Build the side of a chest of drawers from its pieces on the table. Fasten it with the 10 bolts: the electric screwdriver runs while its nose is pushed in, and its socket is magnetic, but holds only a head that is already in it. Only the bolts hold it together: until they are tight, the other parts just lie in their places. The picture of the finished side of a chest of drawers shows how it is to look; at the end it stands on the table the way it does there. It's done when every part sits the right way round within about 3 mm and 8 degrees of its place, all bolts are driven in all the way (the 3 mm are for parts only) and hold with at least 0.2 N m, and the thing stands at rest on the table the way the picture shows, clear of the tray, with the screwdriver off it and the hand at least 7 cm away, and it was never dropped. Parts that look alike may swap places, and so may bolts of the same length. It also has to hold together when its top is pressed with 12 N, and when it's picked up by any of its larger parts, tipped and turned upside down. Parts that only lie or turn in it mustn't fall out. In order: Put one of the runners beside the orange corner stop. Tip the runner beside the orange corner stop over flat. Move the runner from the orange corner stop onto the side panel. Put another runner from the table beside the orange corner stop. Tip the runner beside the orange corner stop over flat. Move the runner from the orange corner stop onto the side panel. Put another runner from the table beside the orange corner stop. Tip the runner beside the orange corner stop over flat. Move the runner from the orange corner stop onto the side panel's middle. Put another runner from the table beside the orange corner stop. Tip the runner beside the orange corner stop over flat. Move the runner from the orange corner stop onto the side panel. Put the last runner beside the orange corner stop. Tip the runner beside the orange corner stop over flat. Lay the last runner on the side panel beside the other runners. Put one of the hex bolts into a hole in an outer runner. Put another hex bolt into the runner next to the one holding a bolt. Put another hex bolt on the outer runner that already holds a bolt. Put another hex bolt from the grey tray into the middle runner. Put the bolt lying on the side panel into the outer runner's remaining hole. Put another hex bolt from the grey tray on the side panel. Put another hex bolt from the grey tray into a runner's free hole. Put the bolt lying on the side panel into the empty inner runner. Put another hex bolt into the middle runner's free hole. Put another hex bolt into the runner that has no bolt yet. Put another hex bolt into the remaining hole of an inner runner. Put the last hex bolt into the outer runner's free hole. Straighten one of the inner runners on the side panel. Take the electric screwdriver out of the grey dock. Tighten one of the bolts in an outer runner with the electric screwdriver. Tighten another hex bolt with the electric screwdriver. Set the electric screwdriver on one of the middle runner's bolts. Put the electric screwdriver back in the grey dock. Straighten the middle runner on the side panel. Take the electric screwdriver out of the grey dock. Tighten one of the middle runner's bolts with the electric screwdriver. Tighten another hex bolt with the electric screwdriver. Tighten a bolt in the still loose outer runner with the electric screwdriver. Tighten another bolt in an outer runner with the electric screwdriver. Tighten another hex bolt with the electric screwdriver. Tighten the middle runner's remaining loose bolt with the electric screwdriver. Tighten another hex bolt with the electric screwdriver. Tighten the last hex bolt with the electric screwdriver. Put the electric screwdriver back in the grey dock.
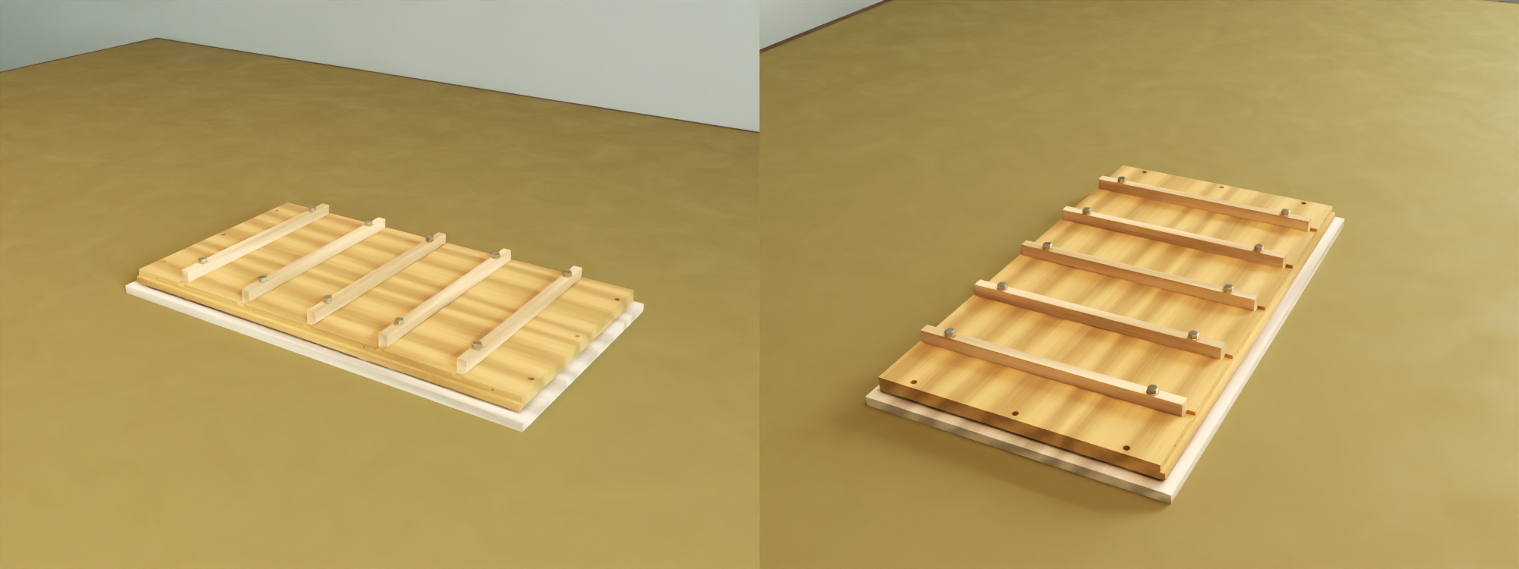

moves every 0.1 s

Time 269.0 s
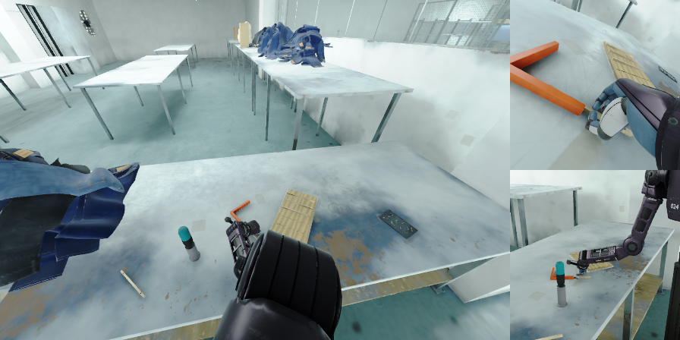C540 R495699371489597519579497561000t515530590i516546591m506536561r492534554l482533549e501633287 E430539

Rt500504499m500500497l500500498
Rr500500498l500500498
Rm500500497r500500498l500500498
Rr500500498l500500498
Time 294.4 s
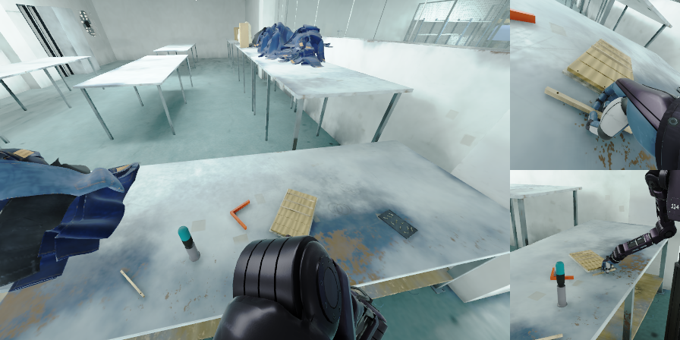C540 R533699350481597513546497589000t514530590i516545592m506537555r492535549l482534545e554621271 E430539

R499492499i501496498
R499486499
R499480499
R499475499e516487500
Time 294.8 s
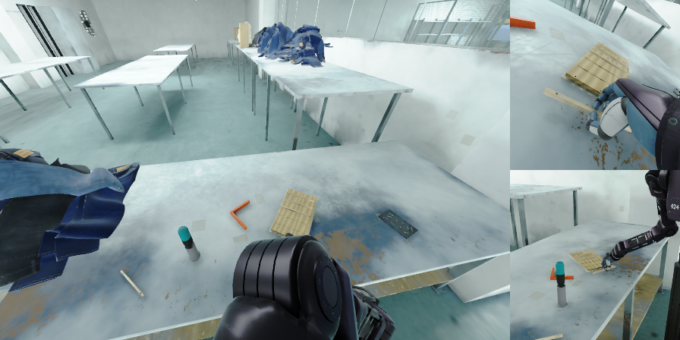C540 R533695350481597513546497589000t514530590i516545592m506537555r492535549l482534545e557619270 E430539

R500472499
R499474499
R498478499
R498487499
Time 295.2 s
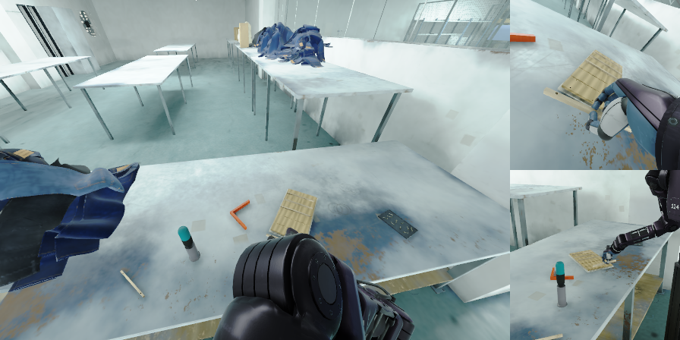C540 R533683350481597513546497589000t514530590i516545592m506537555r492535549l482534545e562614269 E430539

hold
R499499500
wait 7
Rt501503499
hold
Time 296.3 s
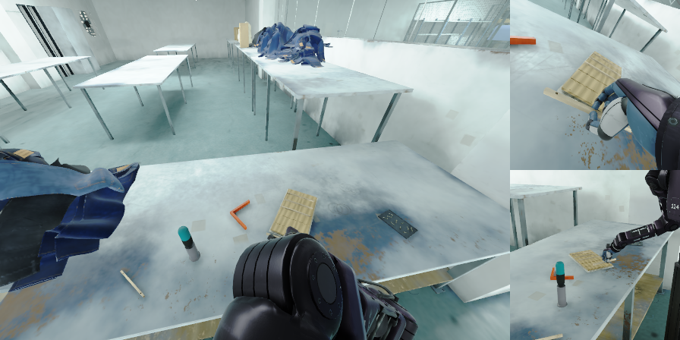C540 R533682350481597513546497589000t515530590i516545592m506537555r492535549l482534545e563614269 E430539

R500500502
R504500510499500500500
R508501519498501500500
R512501526496502501500
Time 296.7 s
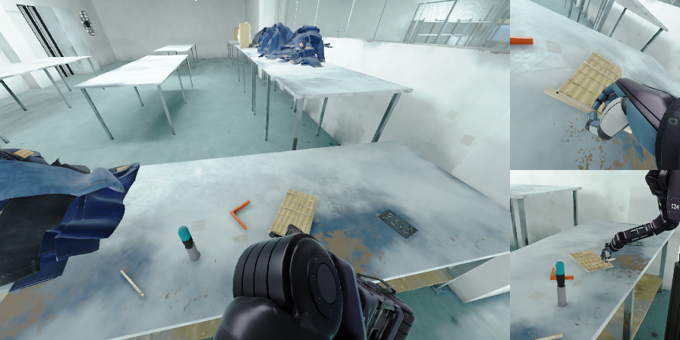C540 R534682353481597512546498589000t515530590i516545592m506537555r492535549l482534545e563613274 E430539

R514501531496503501500
R517500535495504501500
R517500538495504501500e498487543
R515502536495503501500
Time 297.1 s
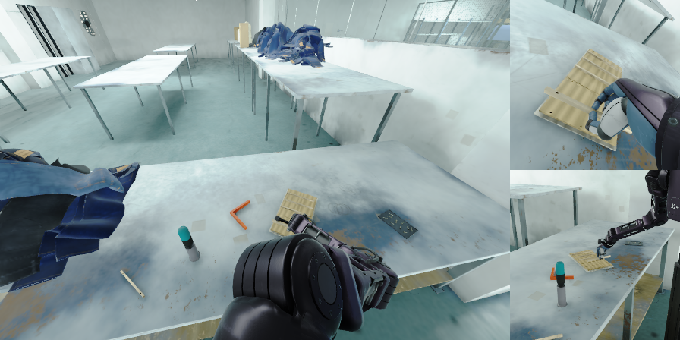C540 R542683368479598506551506586000t515530590i516545592m506537555r492535549l482534545e563609289 E430539

R512504531496503501500
R510505524497502500500
R507506516498502500500
R504506509
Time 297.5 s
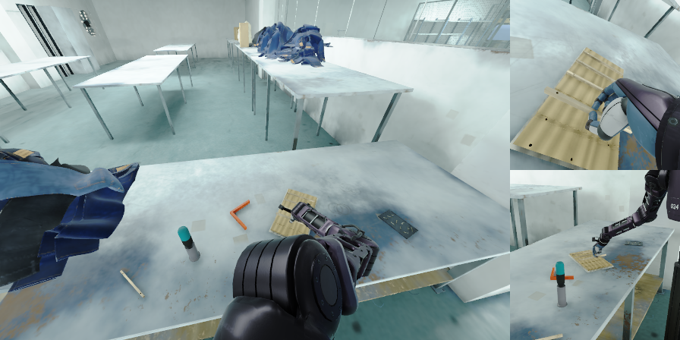C540 R547686379478598501553511584000t515530590i516545592m506537555r492535549l482534545e559607301 E430539

R502506504
hold
hold
hold
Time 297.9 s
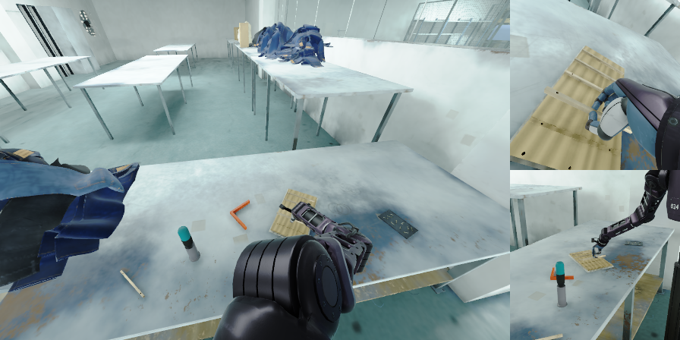C540 R547687380478598501554511584000t515530590i516545592m506537555r492535549l482534545e557607302 E430539

hold
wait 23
Ri500496497
hold
hold
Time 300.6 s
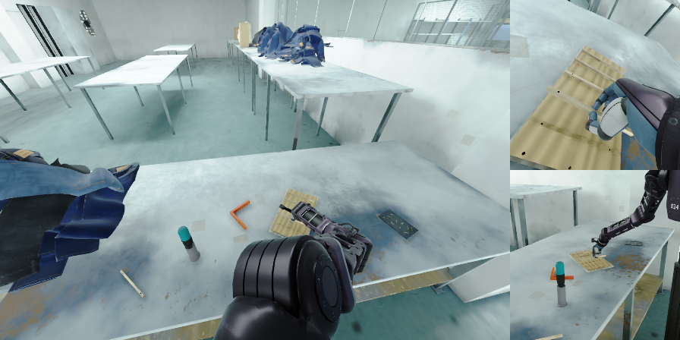C540 R547687380478598501554511584000t515530590i516545591m506537555r492535549l482534545e557607302 E430539

hold
Ri501497498
R498500499
R498505500499501498500
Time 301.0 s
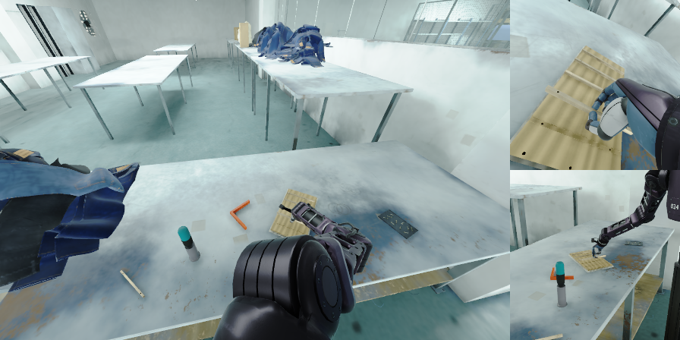C540 R547688380478598501554511584000t515530590i516545591m506537555r492535549l482534545e557607302 E430539

R498510500499501496500
R498511500499501495500
R498510499
R499507499
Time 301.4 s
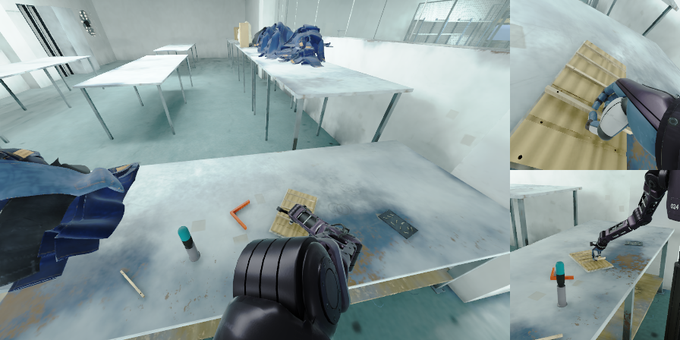C540 R547692380483599500555509583000t515530590i516545591m506537555r492535549l482534545e553610304 E430539

R500505500
R500503502
R501501504
R502500505
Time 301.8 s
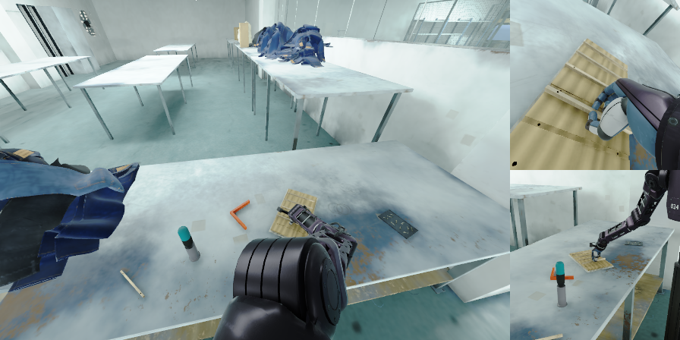C540 R548694382483599500555509583000t515530590i516545591m506537555r492535549l482534545e551611305 E430539

R502500505
R502501504
R501501504500499499500
R500501503
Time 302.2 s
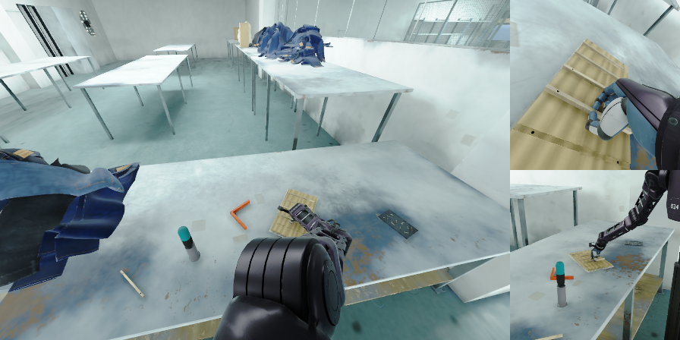C540 R549695384484599500555509583000t515530590i516545591m506537555r492535549l482534545e549611308 E430539

R500501502
R501501501
R500500500500499500500
hold
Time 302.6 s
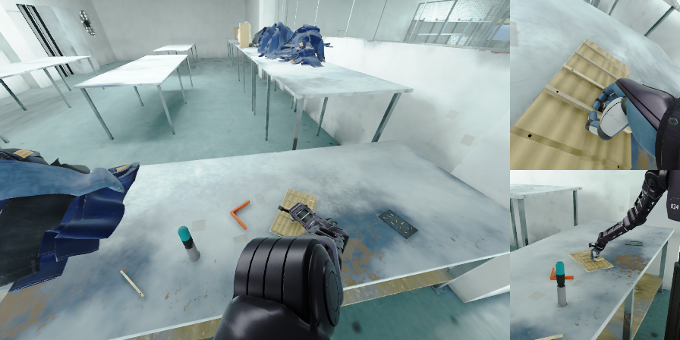C540 R550695385484599500554509584000t515530590i516545591m506537555r492535549l482534545e547610309 E430539

R499500499
hold
Rt501503499
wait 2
R499500500501499500500
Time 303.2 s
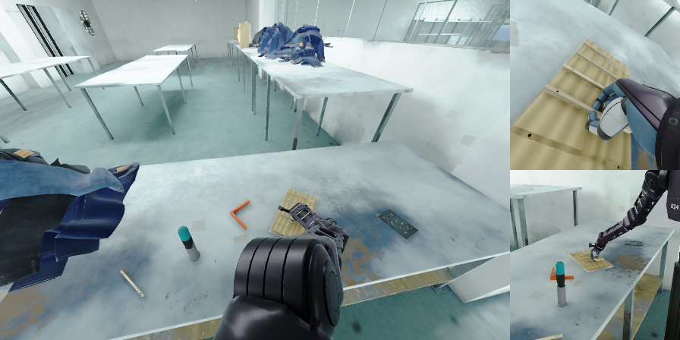C540 R550695385484599500554509584000t515530590i516545591m506537555r492535549l482534545e547610309 E430539

R500500500501498501500
R500499500501497501500
R501499501501497501500
R500499501501497500500t501504499
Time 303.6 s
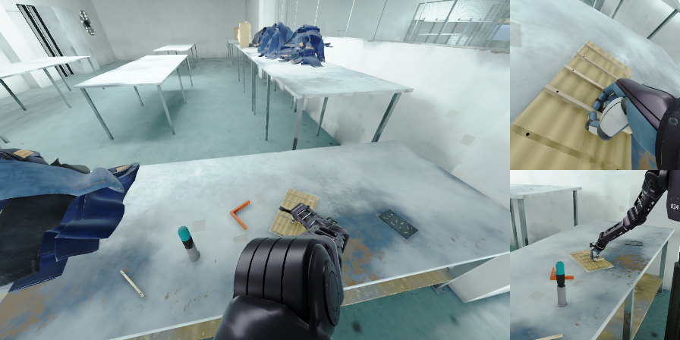C540 R550695385482598500551509586000t515529590i516545591m506537555r492535549l482534545e548610310 E430539

R499499501501497500500
R499500501501497500500i500498499
R499500501501497500500
hold
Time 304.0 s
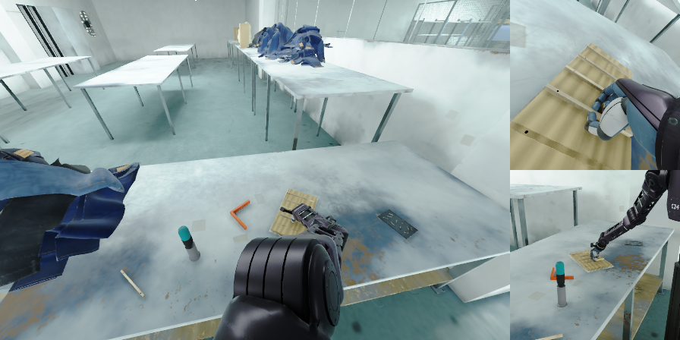C540 R550695386482598501547508588000t515529591i516544591m506537555r492535549l482534545e547610311 E430539

hold
hold
Rt500505498
hold
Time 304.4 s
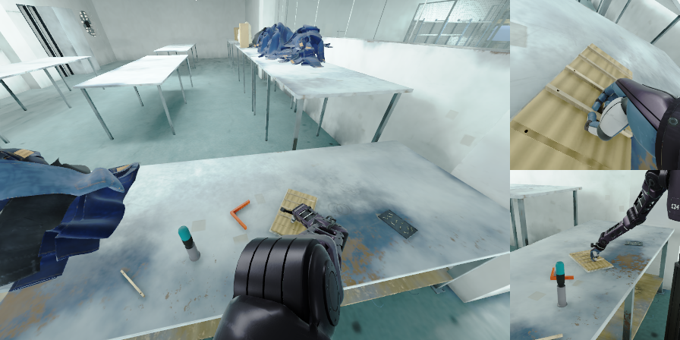C540 R550695386482598501546507588000t516528591i516544591m506537555r492535549l482534545e548610311 E430539

R499499500501500500500
R499499500503500499500
R498500499506500498500
R498500499508499497500i500499500
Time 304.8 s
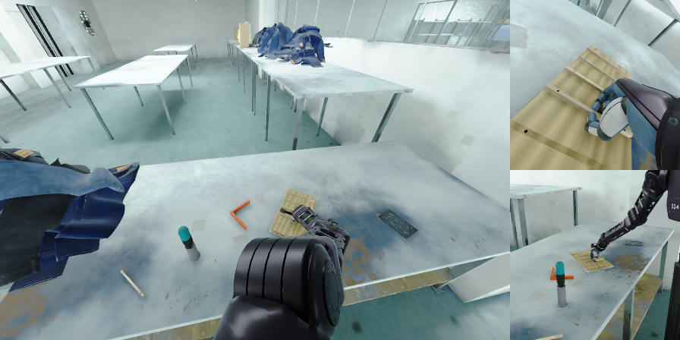C540 R550695386484599505546503588000t515528591i516544591m506537555r492535549l482534545e548611308 E430539

R498500498508499496500
R498499499508500496500
R498500499507500497500t500506497
Rt500505498i501497499
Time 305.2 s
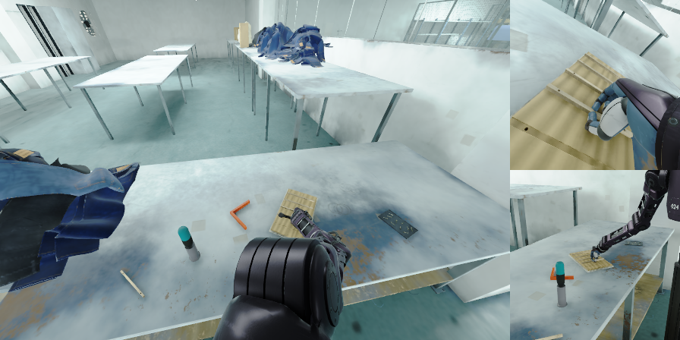C540 R550695386488598514546493589000t515529591i516544591m506537555r492535549l482534545e547616302 E430539

R499500499502500500500
R499500500501500500500i500497498
Rt500505498i500497498
hold
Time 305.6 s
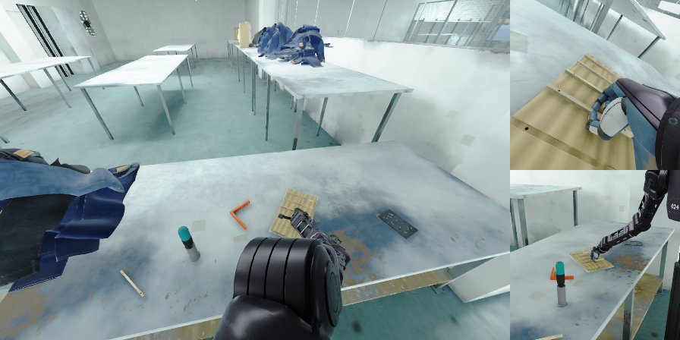C540 R550695386488598517545490589000t515530590i516543591m506537556r492535549l482534545e547617302 E430539

hold
Re496503498
Rt500503499i500499500
Rt500501500i500502500m500500501r500500501
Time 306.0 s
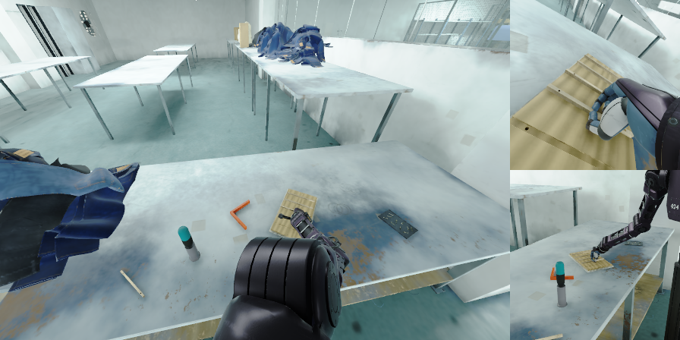C540 R550695386488598517546490588000t515531590i516543591m506537556r492535549l482534545e546617301 E430539

Rt500498500i499504500
R499499499t500496500i499506500
Rt500495500i499506500l500500501
Rt500497500m500500502r500499501l500499502
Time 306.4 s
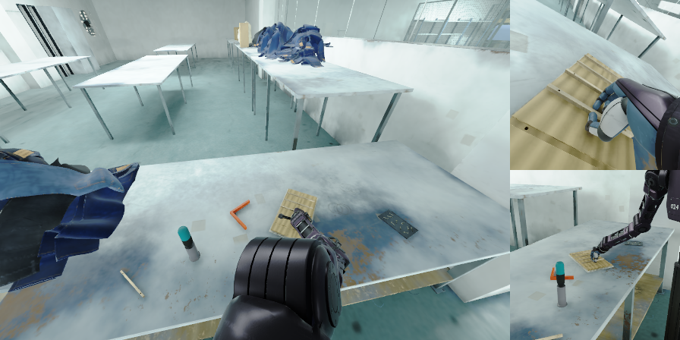C540 R550695385488598517546490588001t515529590i515548591m506537556r492535550l482534545e546617300 E430539

Rt500499500i500503500r500499502
Rm500500502l500500502
R499499500m500500502r500500502l500500502
R499496500
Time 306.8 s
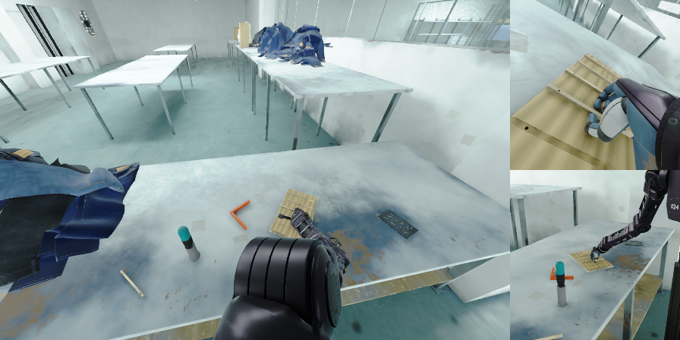C540 R550695385488598517546490588005t515527590i515552591m506537559r492534552l482533548e546617301 E430539

R499492499
R499487499499500501500i500500501m500500502r500500502l500500501
R500483499498500503500
R500479500497501504500r500500502l500500501
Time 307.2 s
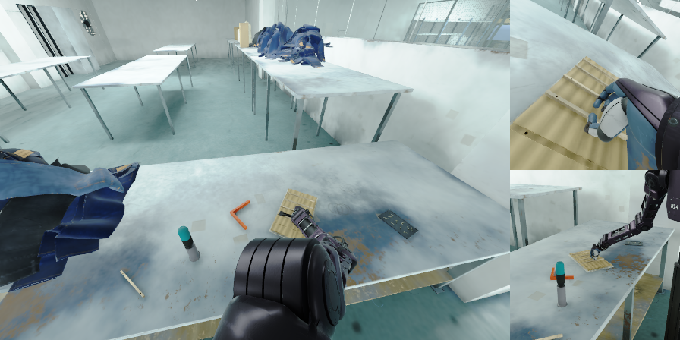C540 R550691385487598516546491589005t515527590i515552591m506537561r492534554l482533549e550615299 E430539

R500478501496501505500m500500501
R499480501496500505500
R499485500497500503500
R498491500498500502500
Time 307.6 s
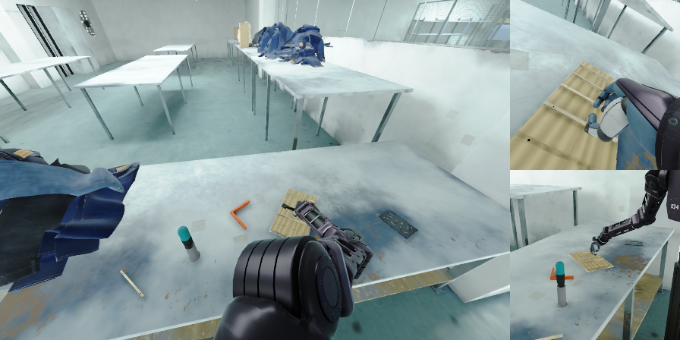C540 R550683386481598511547499588005t515527590i515552592m506537562r492534555l482533549e557609300 E430539

hold
hold
hold
hold
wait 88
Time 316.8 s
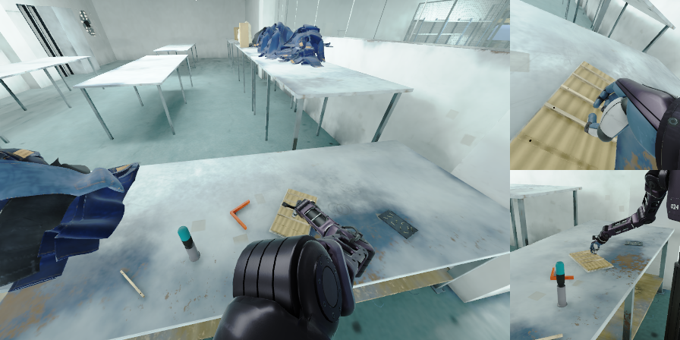C540 R550682386480597510547501588005t515527590i515552592m506537562r492534555l482533549e557608300 E430539

B504503498
B512508494
B522515489
B533523485
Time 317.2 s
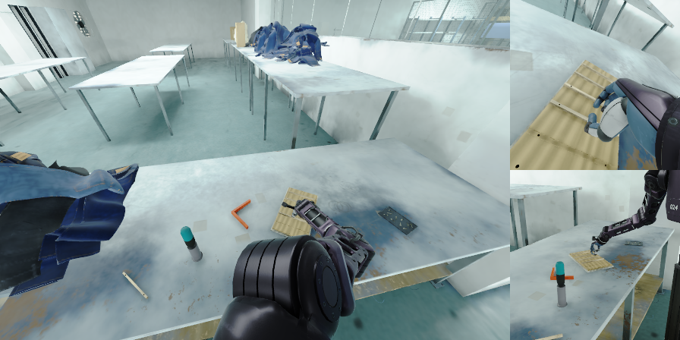C540 R548682385480597510547501588005t515527590i515552592m506537562r492534555l482533549e557608301 E430539

B541528481
B546532478
B550534476
B552535475
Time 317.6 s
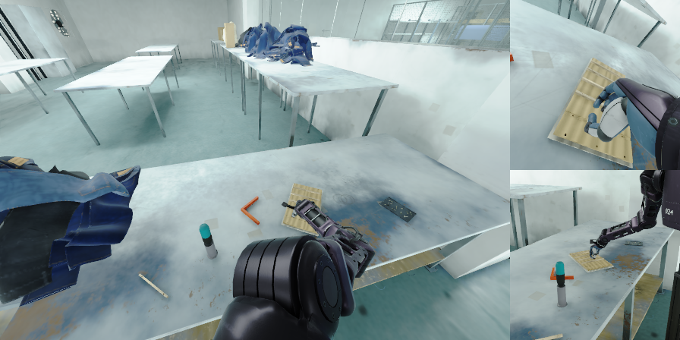C540 R549682386480597510547501588005t515527590i515552592m506537562r492534555l482533549e560609302 E430539

B551534476
B546531478
B540527481
B532522484
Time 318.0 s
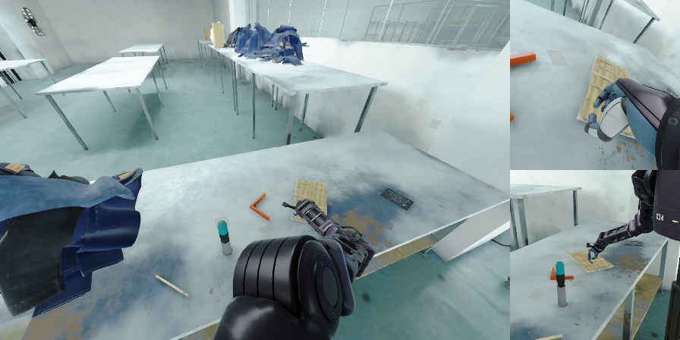C540 R551682386480597510547500588005t515527590i515552592m506537562r492534555l482533549e560608302 E430539

B523516489
B512509494
B506505497
B508508495
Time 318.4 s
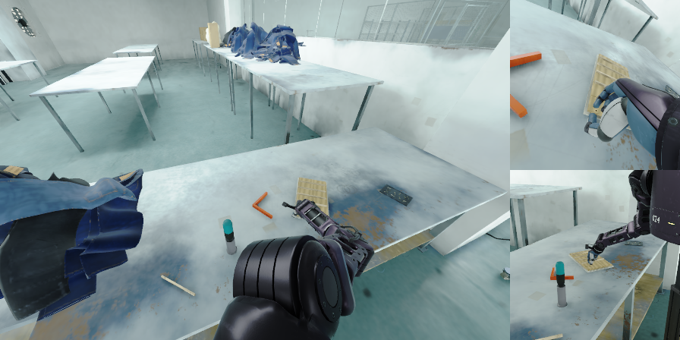C540 R550682386480597510547501588005t515527590i515552592m506537562r492534555l482533549e557608301 E430539

B516517490
B526527485
B534535481
B540540477
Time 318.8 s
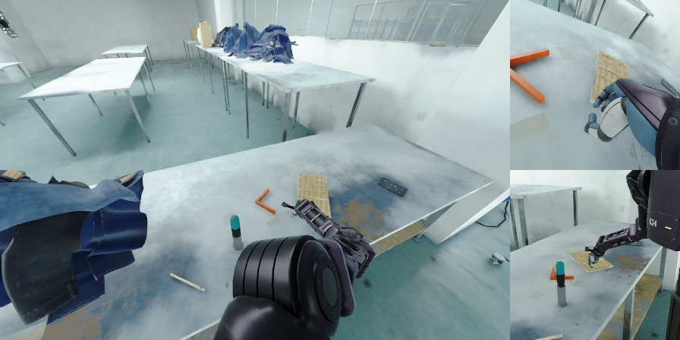C540 R549682385480597510547500588005t515527590i515552592m506537562r492534555l482533549e559609302 E430539

B543543475
B544544475
B542542476
B540540477
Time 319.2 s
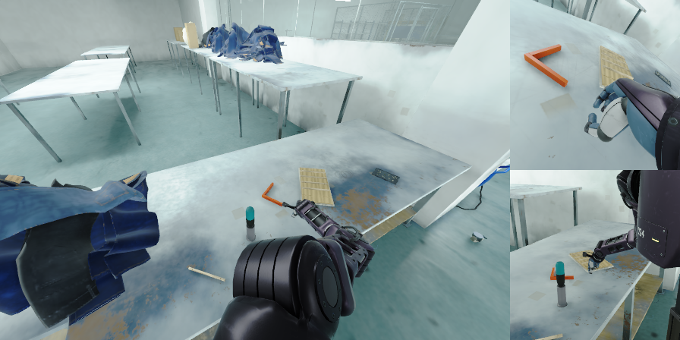C540 R550682386480597510547500588005t515527590i515552592m506537562r492534555l482533549e560608303 E430539

B535535479
B529529483
B520521488
B511512493
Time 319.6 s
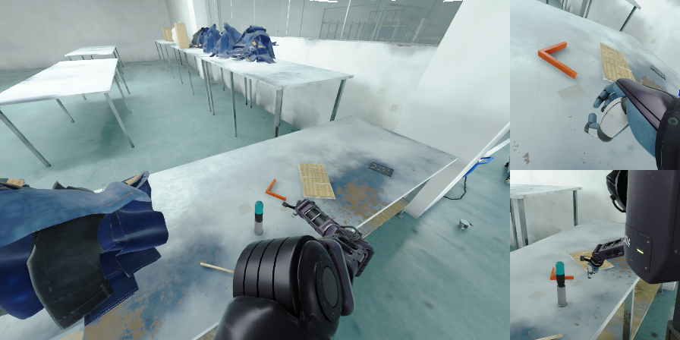C540 R551682386480597510547500588005t515527590i515552592m506537562r492534555l482533549e559608301 E430539

B505506497
B506509496
B513518490
B521529484
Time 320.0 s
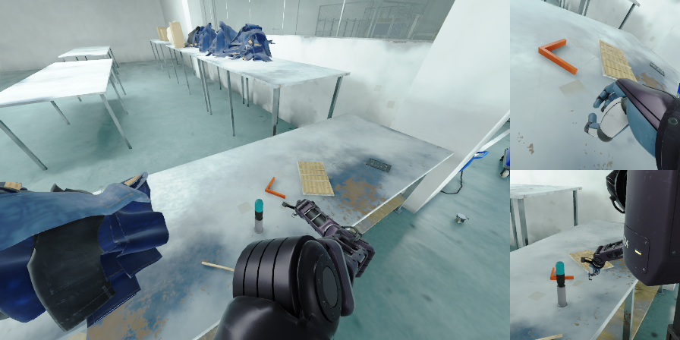C540 R548683385479597510547501588005t515527590i515552592m506537562r492534555l482533549e556608300 E429539

B528538480
B532545477
B536549474
B536549473
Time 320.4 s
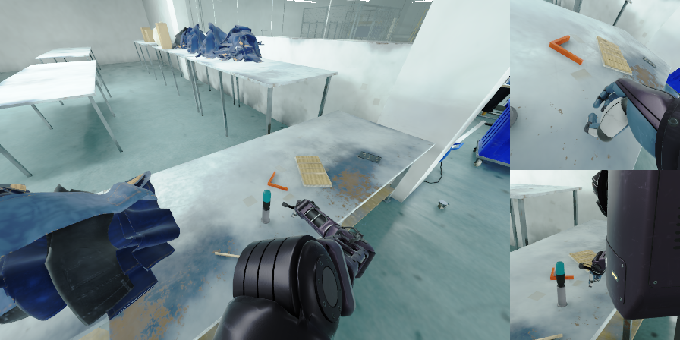C540 R550682386480597510547500588005t515527590i515552592m506537562r492534555l482533549e560609303 E430539

B536549473
B533546475
B529539479
B523532483
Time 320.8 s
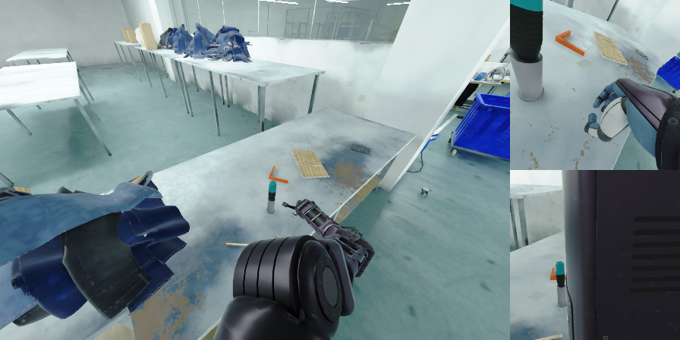C540 R550682386480597510547500588005t515527590i515552592m506537562r492534555l482533549e560608303 E430539

B516523488
B508512494
hold
hold
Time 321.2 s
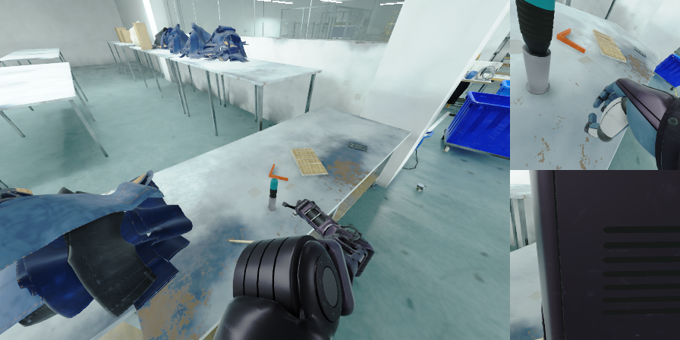C540 R550682386480597510547501588005t515527590i515552592m506537562r492534555l482533549e558608301 E430539

hold
hold
hold
hold
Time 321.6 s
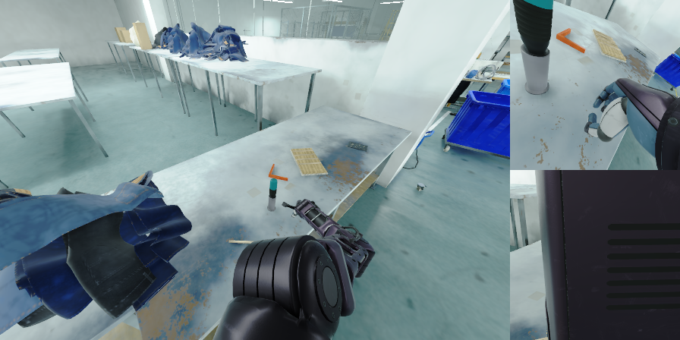C540 R550682386480597510547500588005t515527590i515552592m506537562r492534555l482533549e558608301 E430539

hold
hold
hold
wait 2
R497500498t500499501i499501500
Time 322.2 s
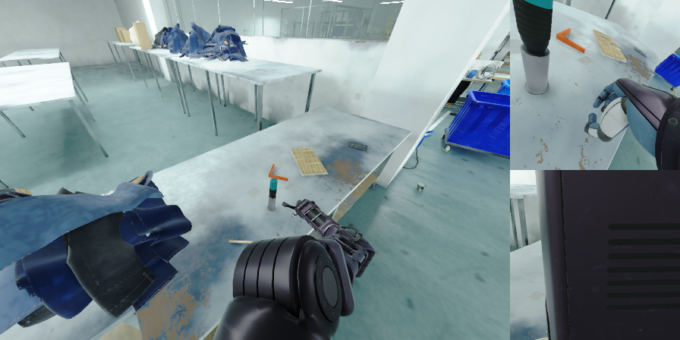C540 R550682386480597510547501588005t515527590i515552592m506537562r492534555l482533549e558608301 E430539

R489500494500498500500
R480500489500496500500
R471500484500494500500
R463500482500493500500
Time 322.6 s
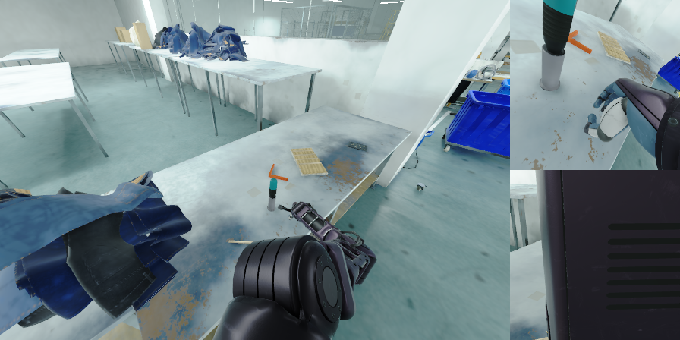C540 R545682383480597509544501590006t514526591i515553592m506537562r492534555l482533549e558610297 E430539

R456500481500492500500
R454500480500491500500
R454500477500491500500
R455500474500491500500
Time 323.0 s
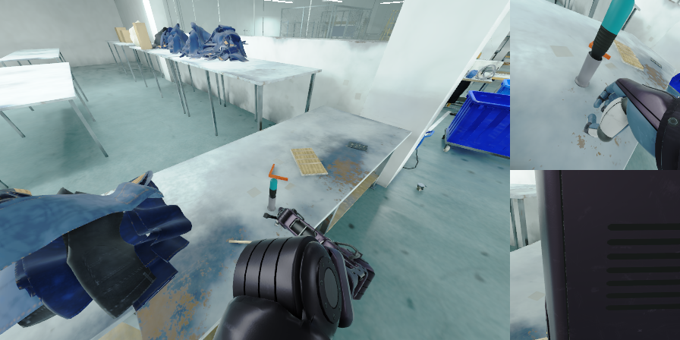C540 R527682375479598507532500595006t514526591i515553592m506537562r492534555l482533549e555616291 E430539

R456500474500491500500
R456501474500491500500e493508491
R456502474500491501500
R458503475500491501500
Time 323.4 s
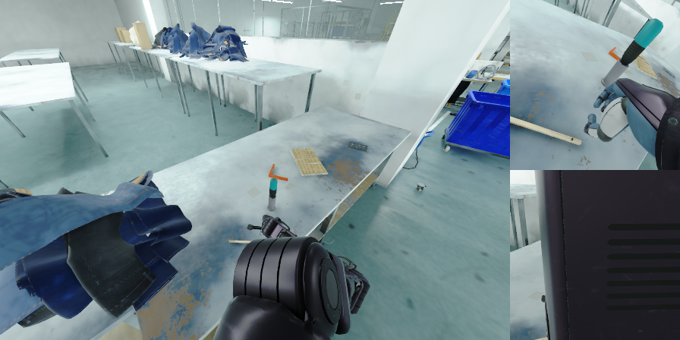C540 R507683363478598504519500598006t514526591i515553592m506537562r492534555l482533549e552620286 E430539

R462504478500492500500
R468505483500494500500
R477510487499496500500
R484513491499497500500
